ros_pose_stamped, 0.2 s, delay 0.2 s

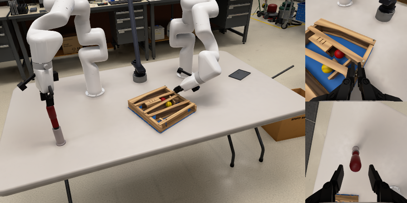R 501 -566 261, 5 -13 -99, -93 -37 0, 58. L 370 133 88, -54 -57 -62, -73 69 0, 6. Camera 1566 -414 833, -81 26 -53, 33 94 -4
right_pose: {position: {x: 0.5010, y: -0.5664, z: 0.2613}, orientation: {x: 0.826, y: -0.559, z: 0.058, w: 0.042}}
right_gripper: {position: 0.0581}
left_pose: {position: {x: 0.3701, y: 0.1333, z: 0.0876}, orientation: {x: 0.356, y: -0.827, z: 0.173, w: 0.399}}
left_gripper: {position: 0.0062}

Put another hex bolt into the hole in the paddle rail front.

right_pose: {position: {x: 0.5011, y: -0.5663, z: 0.2614}, orientation: {x: 0.826, y: -0.559, z: 0.058, w: 0.042}}
left_pose: {position: {x: 0.3724, y: 0.1361, z: 0.0865}, orientation: {x: 0.354, y: -0.825, z: 0.177, w: 0.404}}
left_gripper: {position: 0.0000}
